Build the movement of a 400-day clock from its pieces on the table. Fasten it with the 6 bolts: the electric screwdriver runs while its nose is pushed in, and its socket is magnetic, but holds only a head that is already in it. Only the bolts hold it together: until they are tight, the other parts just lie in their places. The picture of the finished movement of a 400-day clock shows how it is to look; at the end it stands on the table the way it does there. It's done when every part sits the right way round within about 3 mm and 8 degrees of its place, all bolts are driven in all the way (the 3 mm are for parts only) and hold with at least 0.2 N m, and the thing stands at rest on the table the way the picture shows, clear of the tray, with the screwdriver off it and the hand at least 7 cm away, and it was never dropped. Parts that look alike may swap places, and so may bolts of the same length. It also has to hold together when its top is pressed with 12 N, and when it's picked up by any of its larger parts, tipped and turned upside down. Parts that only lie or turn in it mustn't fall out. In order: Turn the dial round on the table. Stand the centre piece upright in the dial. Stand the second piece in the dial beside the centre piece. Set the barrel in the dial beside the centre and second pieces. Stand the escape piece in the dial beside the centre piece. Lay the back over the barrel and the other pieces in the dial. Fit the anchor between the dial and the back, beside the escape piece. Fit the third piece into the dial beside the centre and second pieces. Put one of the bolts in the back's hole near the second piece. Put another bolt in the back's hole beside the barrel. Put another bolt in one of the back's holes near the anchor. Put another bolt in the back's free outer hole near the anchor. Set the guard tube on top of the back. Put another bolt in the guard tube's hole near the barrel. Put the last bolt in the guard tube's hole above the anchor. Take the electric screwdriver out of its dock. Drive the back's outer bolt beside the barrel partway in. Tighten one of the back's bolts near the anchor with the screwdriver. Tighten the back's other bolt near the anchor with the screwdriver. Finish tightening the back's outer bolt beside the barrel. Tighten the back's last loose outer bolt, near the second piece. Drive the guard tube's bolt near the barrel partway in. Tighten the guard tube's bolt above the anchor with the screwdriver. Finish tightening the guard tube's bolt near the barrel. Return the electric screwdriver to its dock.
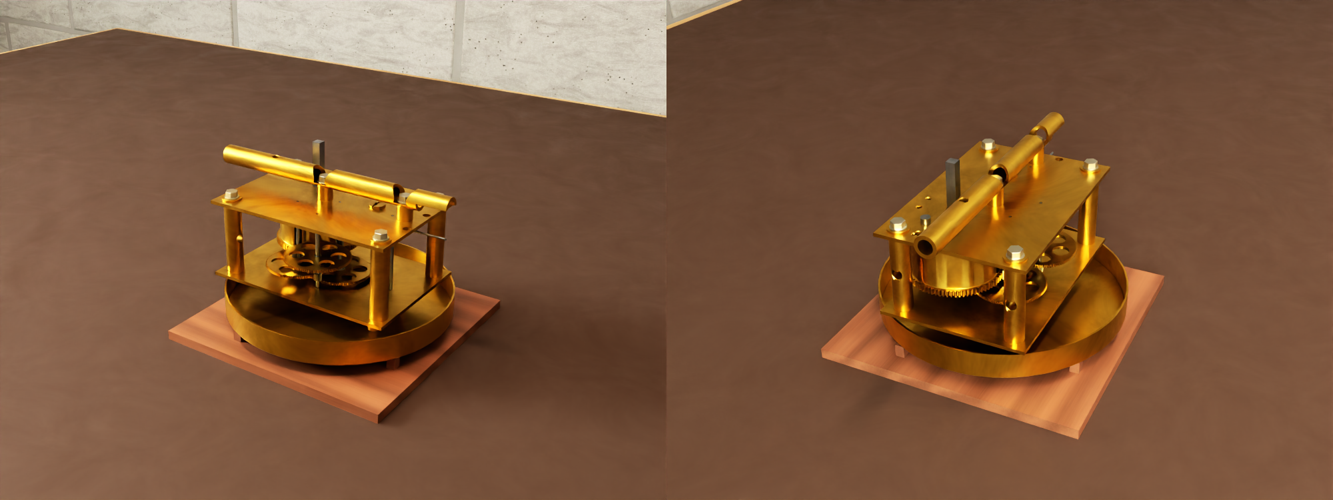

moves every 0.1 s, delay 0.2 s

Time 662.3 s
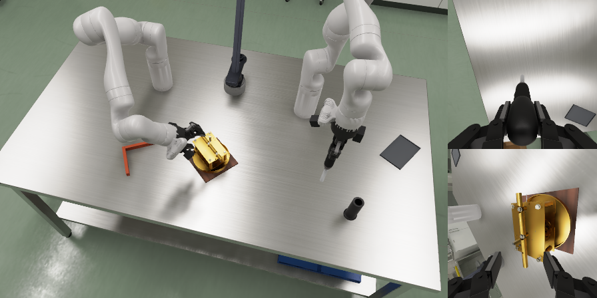C556 R468775440553574541435567464061e402673469 L576734402502600500536499593034e587639478

R501500500500499500500 L463499523500487500500
L463499524500487500500e490497514
L461499525500487500500
L460500526500486500500e487498513
L459500526500486500500
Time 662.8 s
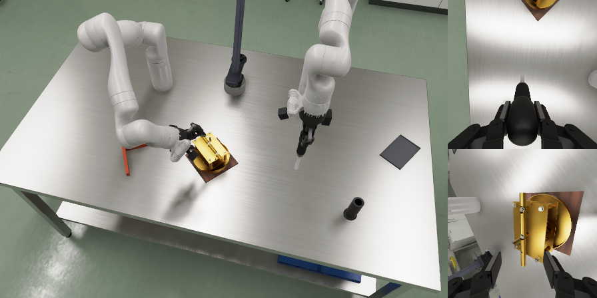C556 R469775439550574544438567459061e404675467 L555734415502600501511499599034e580637487

L459500526501486500500e487499510
L459499525500487500500
L460499524500486500500e486500508
L459499525500486501500
L459499526500486501500e483501508
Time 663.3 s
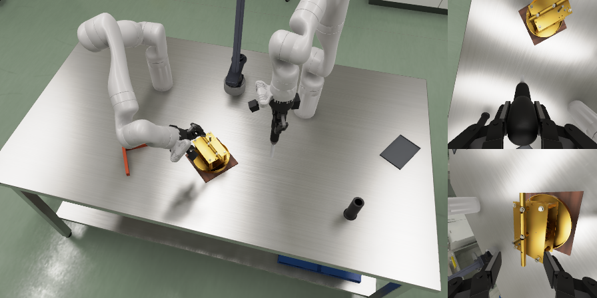C556 R469775439550574544438567459061e404675467 L534734427502600501485499599034e574636492

L457500527500486500500
L455500527500484500500e475503508
L454500529500484500500e472504510
L457500527500485500500
L457500527500486500500
